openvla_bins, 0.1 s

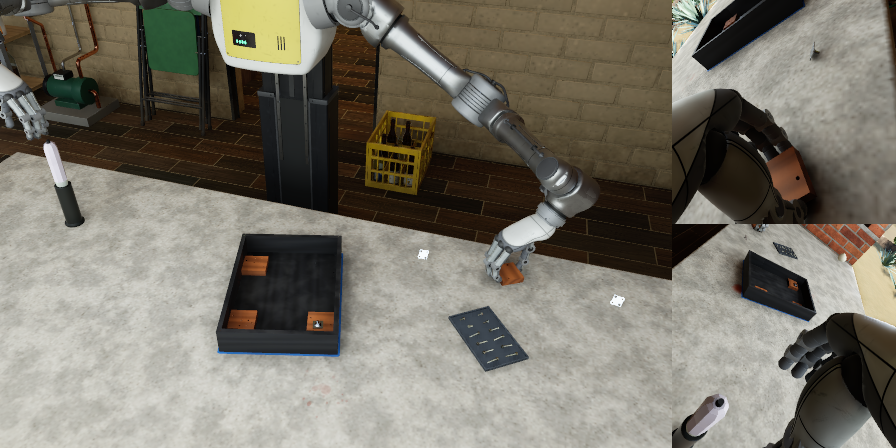R -686 -218 1257, 0 81 59, 88 28 -38, 79, tips 11 4 134, 25 98 136, 6 99 136, -11 99 131. L 390 100 1296, -1 81 59, 96 -15 22, 46, tips 14 -22 134, 25 -84 136, 7 -85 135, -11 -86 131. Base. Camera 863, 0 -81 -59

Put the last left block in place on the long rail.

128 128 128 128 128 128 194 128 128 128 128 128 128 128 128 128 128 128 128 128 128 128 128 128 128 77 128 128 128 128 128 128 128 128 128 128 128 128 128 128 128
